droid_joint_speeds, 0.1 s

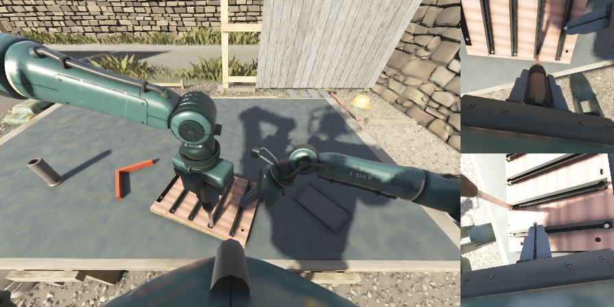R joints 64 45 -82 112 -88 54 -14, 384 -41 65, -8 63 -77, 94 -22 -27, 2. L joints 115 24 -110 121 105 -71 62, 335 52 166, 1 0 -100, -47 -88 0, 30. Torso joints 336. Base. Head 0 43. Camera 112 0 510, 73 0 -68, 0 -100 0

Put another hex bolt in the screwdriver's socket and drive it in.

[-0.15, -0.16, 0.07, -0.09, 0.00, -0.19, -1.03, 1.00, 0.00, -0.01, 0.00, 0.00, 0.00, 0.00, 0.00, 1.00, 0.000, 0.000, 0.000, 0.00, 0.00, 0.00]
